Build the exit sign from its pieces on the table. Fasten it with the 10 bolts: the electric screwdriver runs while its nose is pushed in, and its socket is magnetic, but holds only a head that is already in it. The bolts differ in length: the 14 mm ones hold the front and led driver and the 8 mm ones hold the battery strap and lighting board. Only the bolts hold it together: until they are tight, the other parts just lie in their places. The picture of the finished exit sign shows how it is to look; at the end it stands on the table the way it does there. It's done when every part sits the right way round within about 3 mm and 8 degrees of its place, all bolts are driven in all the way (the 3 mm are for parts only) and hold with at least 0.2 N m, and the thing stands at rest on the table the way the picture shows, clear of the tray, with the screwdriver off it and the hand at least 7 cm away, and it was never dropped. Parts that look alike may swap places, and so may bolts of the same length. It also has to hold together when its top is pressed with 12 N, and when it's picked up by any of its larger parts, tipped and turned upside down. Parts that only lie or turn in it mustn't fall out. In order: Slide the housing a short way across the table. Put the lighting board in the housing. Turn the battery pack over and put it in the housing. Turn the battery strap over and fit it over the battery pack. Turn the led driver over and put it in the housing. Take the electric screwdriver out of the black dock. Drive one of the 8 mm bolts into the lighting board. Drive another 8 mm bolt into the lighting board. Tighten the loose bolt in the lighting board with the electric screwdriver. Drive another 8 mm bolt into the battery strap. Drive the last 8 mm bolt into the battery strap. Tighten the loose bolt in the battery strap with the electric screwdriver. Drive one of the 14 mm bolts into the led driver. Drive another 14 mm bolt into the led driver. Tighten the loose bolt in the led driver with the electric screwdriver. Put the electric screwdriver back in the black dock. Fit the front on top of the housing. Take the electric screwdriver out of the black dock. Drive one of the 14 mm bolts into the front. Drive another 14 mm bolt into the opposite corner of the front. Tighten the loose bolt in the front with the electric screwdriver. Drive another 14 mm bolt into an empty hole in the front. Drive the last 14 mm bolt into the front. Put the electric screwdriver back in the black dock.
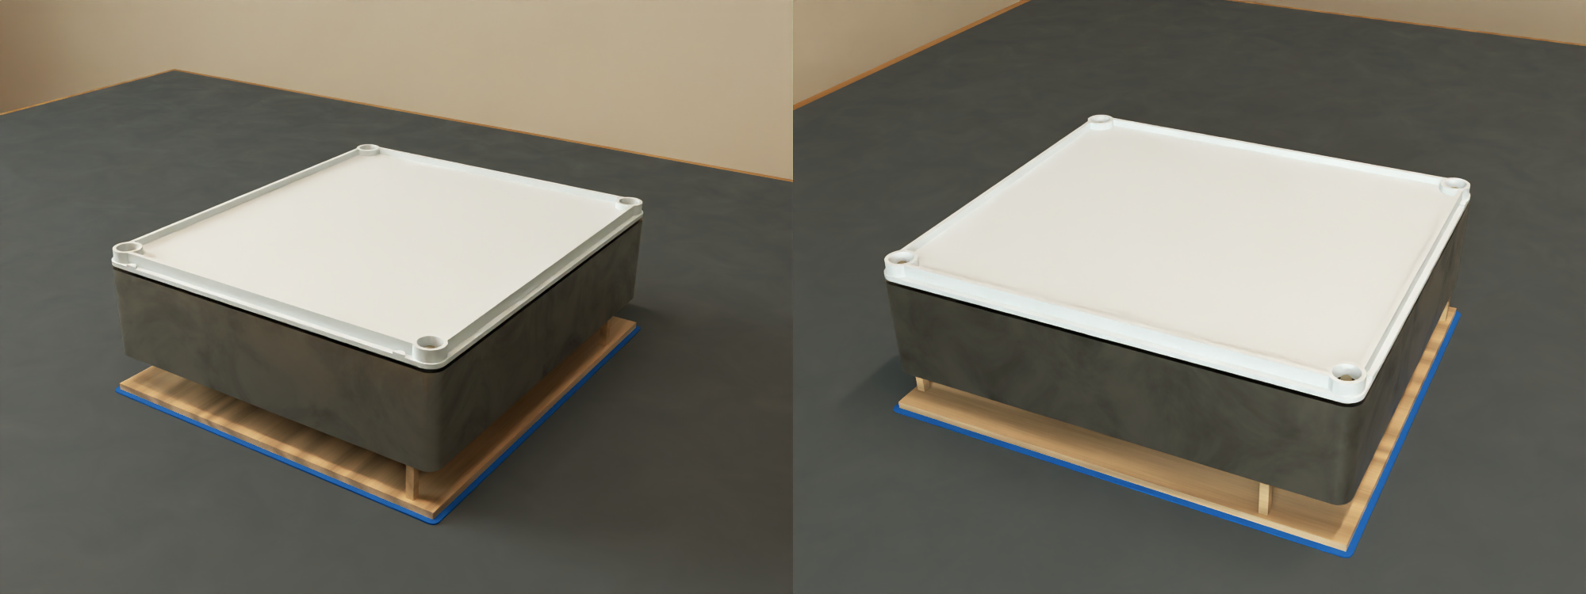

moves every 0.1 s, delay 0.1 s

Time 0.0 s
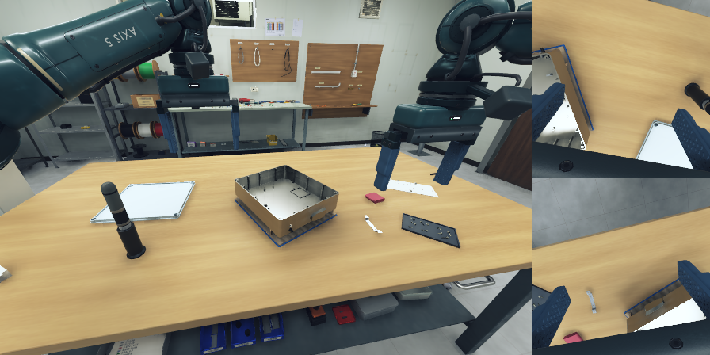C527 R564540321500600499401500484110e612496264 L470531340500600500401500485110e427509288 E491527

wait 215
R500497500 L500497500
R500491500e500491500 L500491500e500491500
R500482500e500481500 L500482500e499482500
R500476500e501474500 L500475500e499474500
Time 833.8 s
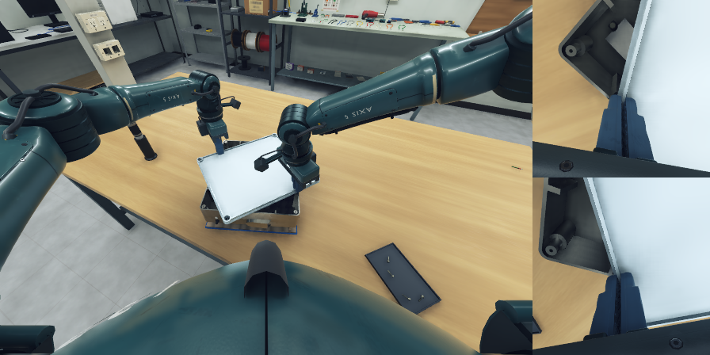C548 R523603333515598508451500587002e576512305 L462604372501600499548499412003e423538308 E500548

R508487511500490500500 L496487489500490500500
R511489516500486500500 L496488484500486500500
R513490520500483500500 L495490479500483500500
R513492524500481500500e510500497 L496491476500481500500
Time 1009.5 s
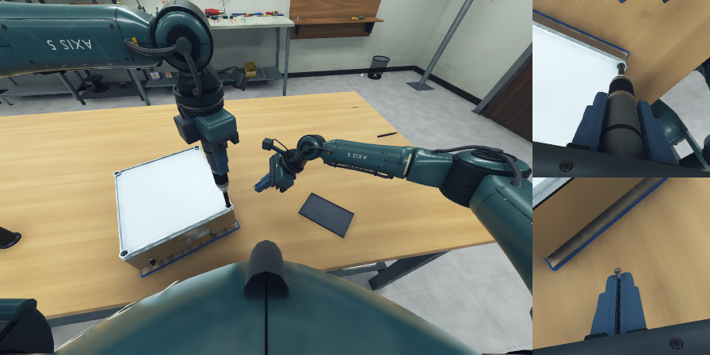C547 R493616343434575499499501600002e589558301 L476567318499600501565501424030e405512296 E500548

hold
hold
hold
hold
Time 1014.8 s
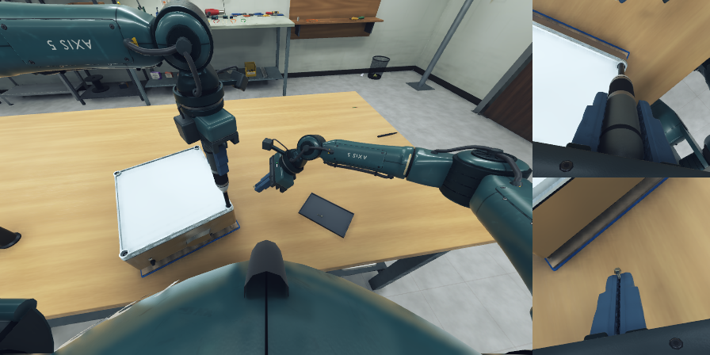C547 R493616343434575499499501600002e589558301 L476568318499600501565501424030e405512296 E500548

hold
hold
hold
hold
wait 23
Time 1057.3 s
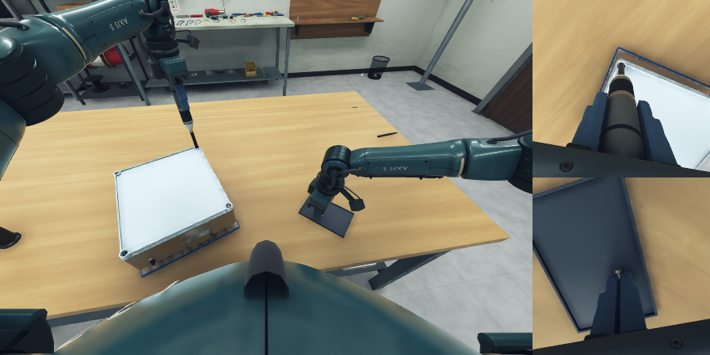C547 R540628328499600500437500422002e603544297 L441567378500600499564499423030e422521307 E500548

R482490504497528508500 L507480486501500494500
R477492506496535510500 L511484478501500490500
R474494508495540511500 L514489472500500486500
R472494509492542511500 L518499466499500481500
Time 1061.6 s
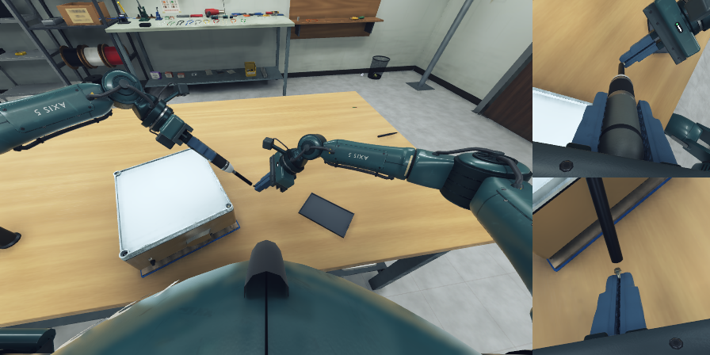C548 R493616343434575499499500600002e590559301 L465582343564577500550459423030e384539283 E500548

L505502499
L502502500
hold
L500501500
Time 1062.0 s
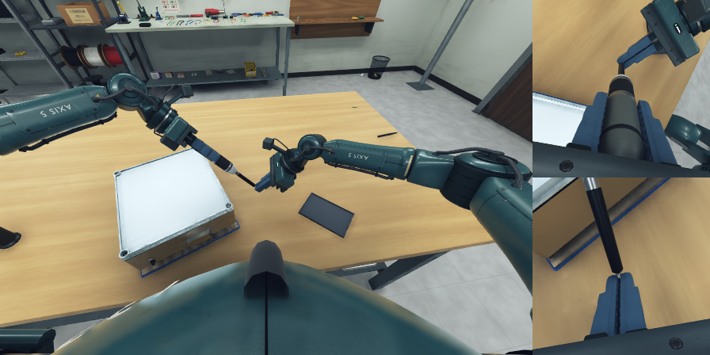C547 R494616343434575499499501600002e590559301 L467583343564577500550459423030e385539284 E500548

L499502500
L498502500
hold
L500501500500500500500
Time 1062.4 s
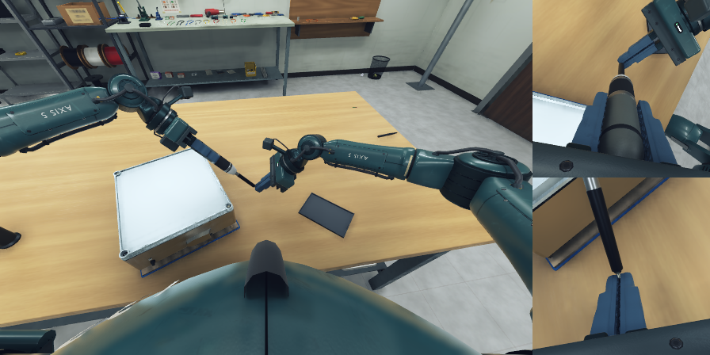C547 R494616343434575499499500600002e590559301 L467584343564577500549459423030e385539284 E500548

hold
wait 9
L501500500
L502499500
L502499499505506500500
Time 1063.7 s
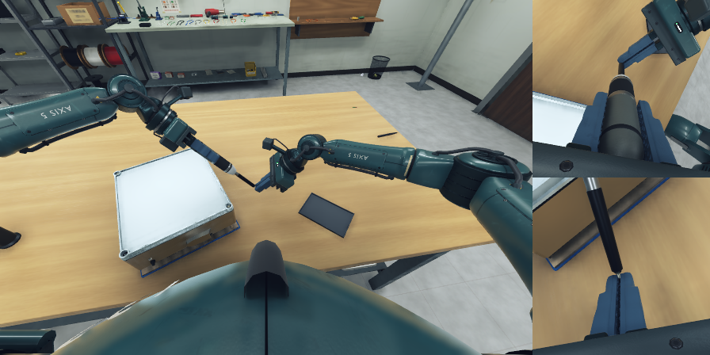C548 R494616343434575499499501600002e590559301 L467584343564577500549459423030e385539284 E500548

R500499500 L502499499513516500500
L502499499520523500500
L502499500522526500500
L501500500522527499500
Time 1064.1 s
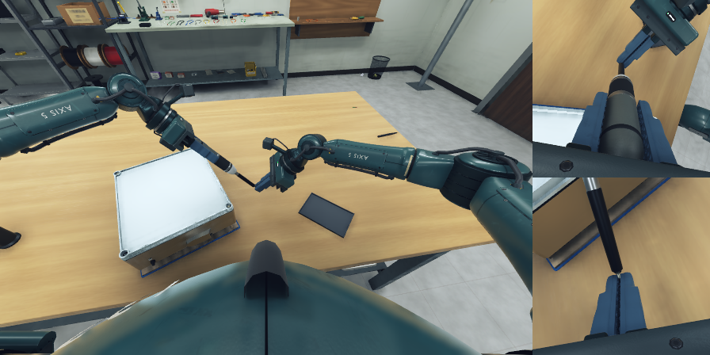C548 R494616343434575499499500600002e590559301 L467583342563577500534473410030e385540284 E500548

L501500500522527499500
L501500499522526499500
L501499499522526500500
L501499500522527500500
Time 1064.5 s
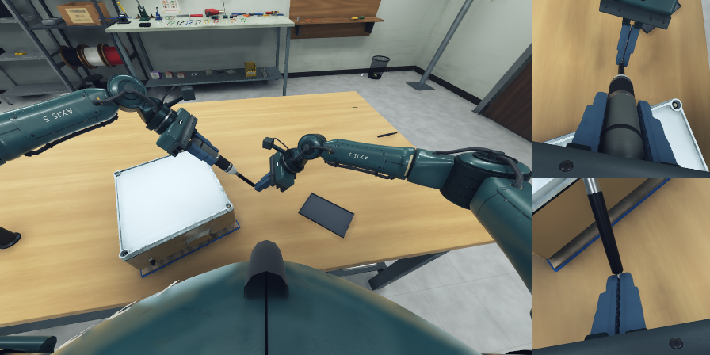C548 R494615343434575499499500600001e590559301 L467583342563577501497503400030e385543284 E500548

L501499501521527500500
L501499500521526499500
L501499499522526499500
R500500500 L500499499517520499500
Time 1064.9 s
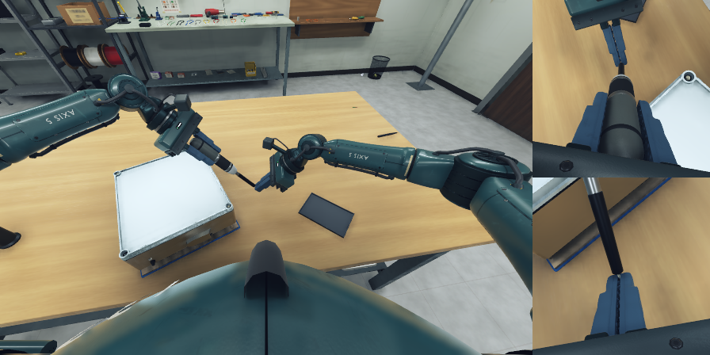C548 R494615343434575499499500600001e590559301 L467583342563578501460533414030e385545284 E500548

L500499500508511499500
L500499500502503499500
hold
hold
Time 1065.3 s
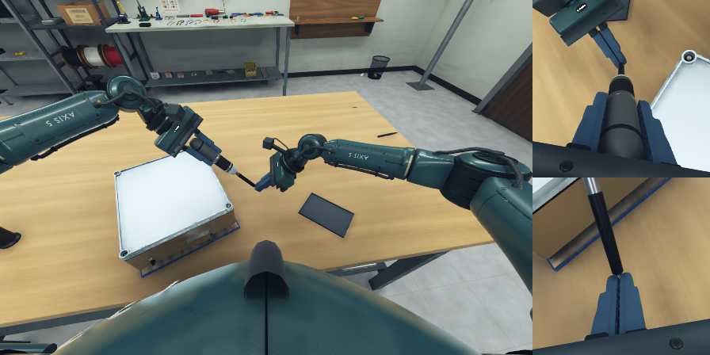C548 R494615343434575499499501600001e590559301 L467583342563577501446546429030e385546283 E500548

hold
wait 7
R500500500500500500514
R500501500500500500509
hold
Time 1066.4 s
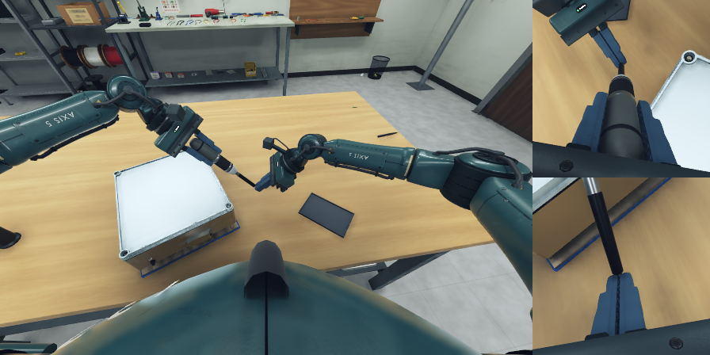C548 R494615343434575499499500600002e590559301 L467583342563577501446546429030e385546283 E500548

L500499500
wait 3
L499498500
L498497500
L496495500
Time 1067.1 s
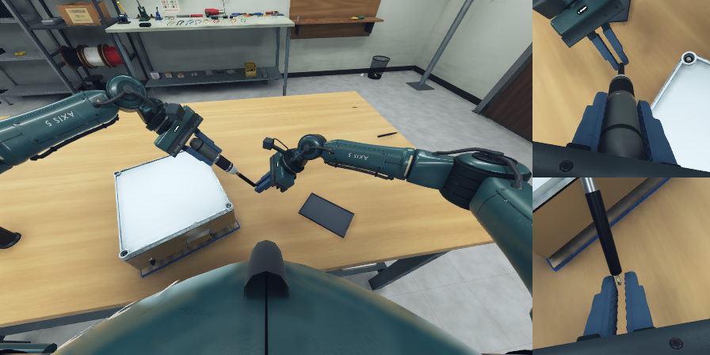C548 R494616343434575499499501600010e590559301 L467583342564577501446546429030e385546283 E500548

L494492500
L493491500
L494493499
L496496499
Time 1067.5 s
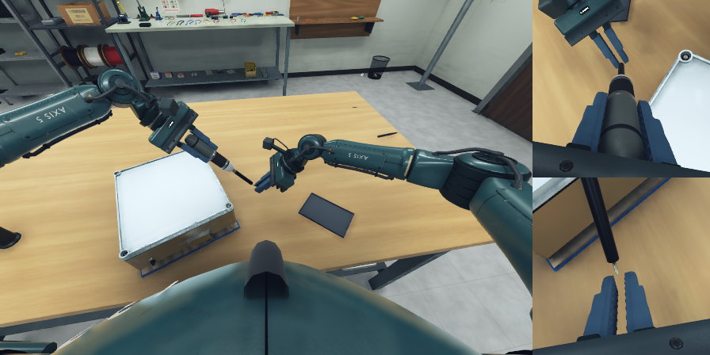C547 R494616343433575499499501600010e590559301 L465580342564577501446546429030e384545283 E500548

L499497500
hold
hold
hold
hold
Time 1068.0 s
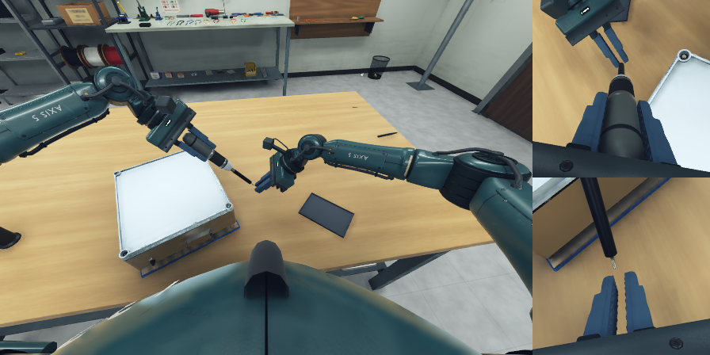C548 R494616343434575499499501600010e590559301 L465580342564577501446546429030e384544282 E500548

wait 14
R501499500 L499498499
R504496499500500499500 L497493498499499501500
R508494499500500498504 L494487497498497502500
R513493498500500496500 L492479494496494503500
R518493496500500494516 L490471492493490505500
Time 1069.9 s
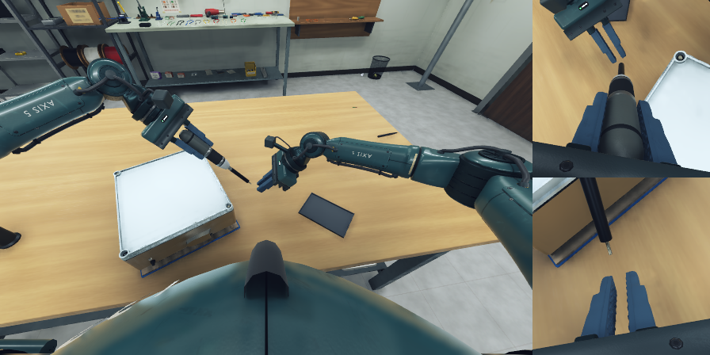C547 R496614343435576499499500600014e591558301 L463576341562578501447543427030e383543282 E500548

R522492494500500491500e512480499 L487461489490486507500e496476497
R524492493500500489520 L486457486489483509500
R525492493500500487500 L485457483488481510500
R525494491500500486520 L483461480488479510500
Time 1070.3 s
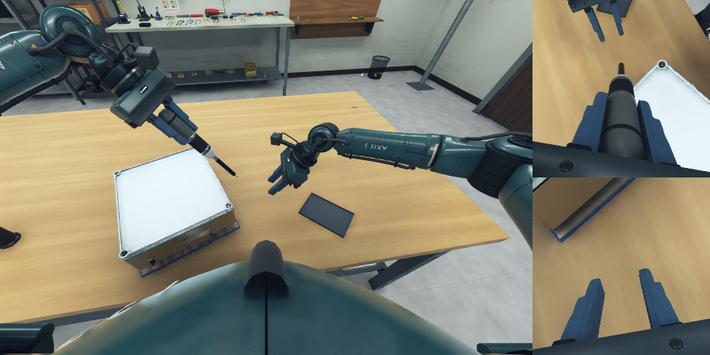C547 R505611340446584499499500600041e596551300 L458560336552585502460526412030e382534280 E500548

R526495491500500486500 L481468476488478511500
R526495490500500486520 L479476469489477511500
R527495490500500486500 L476484463490477511500
R527495490500500486519 L472492459491477511500
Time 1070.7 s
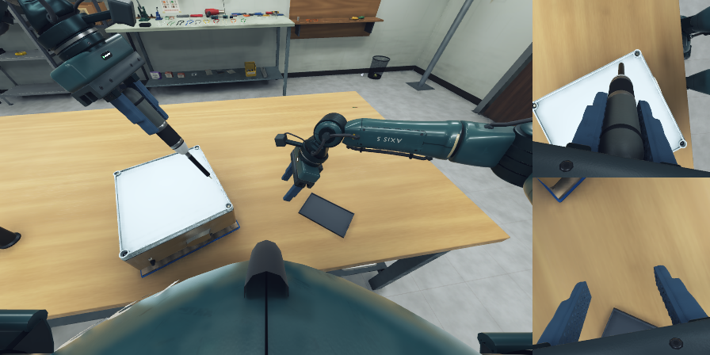C548 R516609336464593500499500600070e599543299 L449548325537593502489506401030e380526276 E500548

R527495490500500486500 L470498457491476511500
R527495491500500486519 L469501457492476511500
R527494491500500486500 L470502457494475511500
R525494491500500487517 L472504458495476511500
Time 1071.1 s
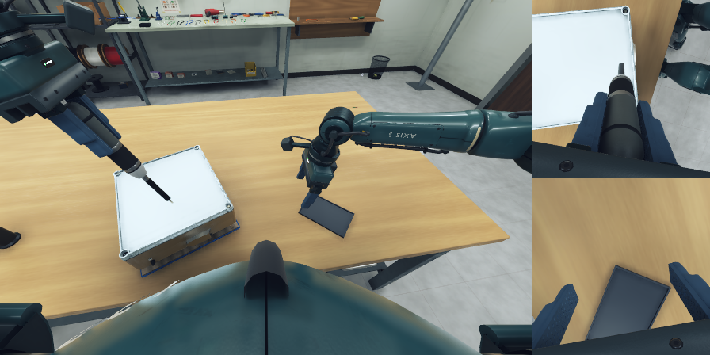C547 R528606333483599500499500600098e601537298 L437548307521598501523496403030e373525265 E500548

R521495493500500489500e501487499 L474508460496477511500
R516497494499500492500 L477513466496479510500
R511497496499500494500 L481517473497482509500
R507499497 L486519481498486507500
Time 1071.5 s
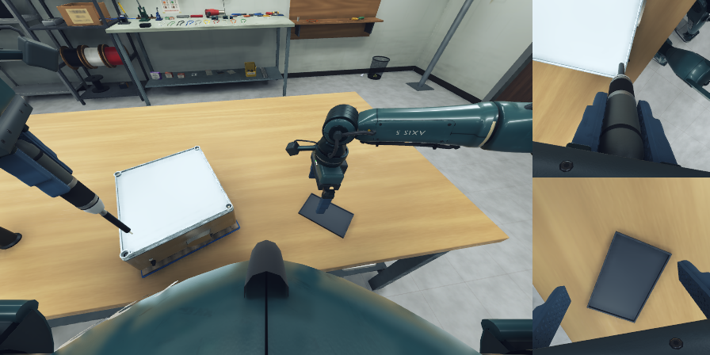C547 R536605330497600500500500600110e602533298 L427552292506600500554497416030e369528252 E500548

R503499499500500498500 L492518489499490504500
L497514494499494502500
L499509498
R500500500 L500505500
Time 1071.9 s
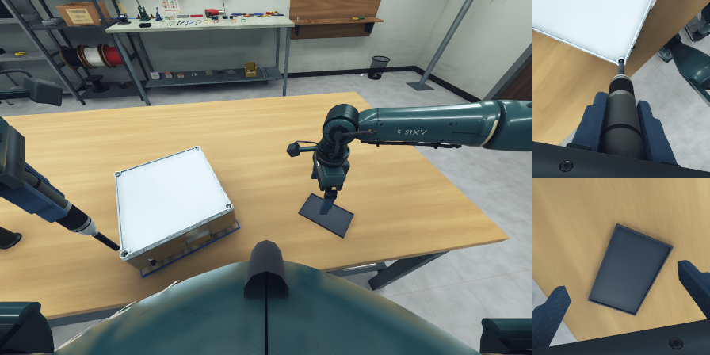C547 R537605329500600500500500600110e603532297 L423559287500600499564499423030e367531246 E500548

L500502500
hold
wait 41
L500500500
L500502500
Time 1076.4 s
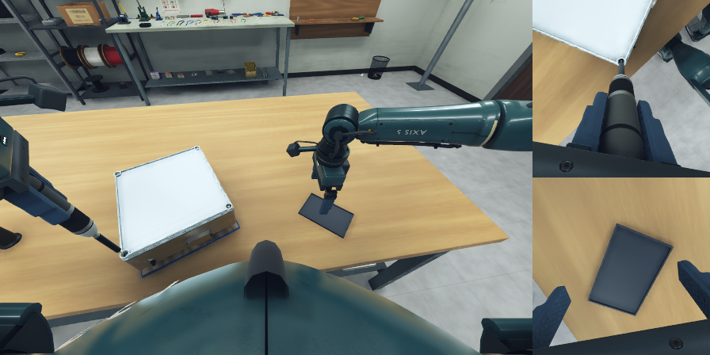C547 R537605329500600500500500600110e602532297 L423560287500600499564499423030e367531245 E500548

L500504500
L500505499
L500505499
L500504499500500501500
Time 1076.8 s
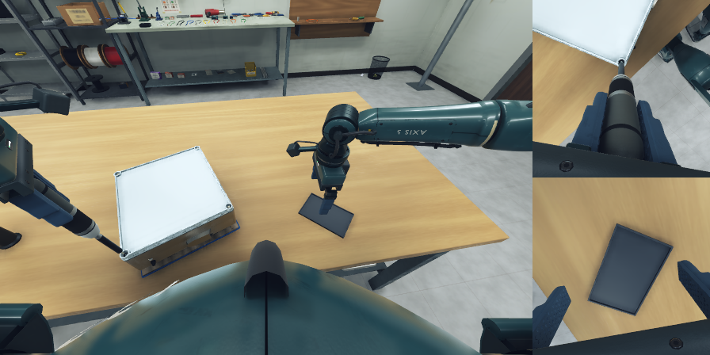C547 R537605329500600500500500600110e602532297 L423562287500600499564499423030e367532244 E500548

L500503500
L500502500
hold
hold
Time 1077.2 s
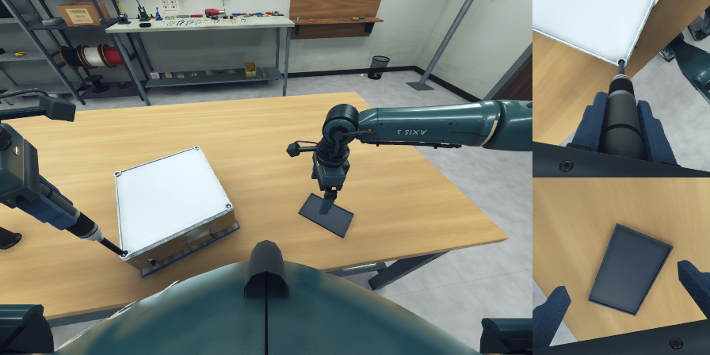C547 R537605329500600500500500600110e602532297 L423564287499600499564500423030e367532244 E500548

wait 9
L501498500
hold
L502498501
L502500501
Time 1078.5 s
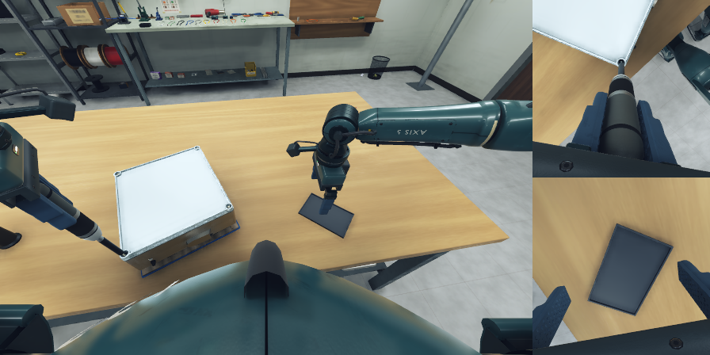C547 R537605329500600500500500600110e602532297 L424564287499600499564500423030e367532245 E500548

L501502501
L500502501
hold
hold
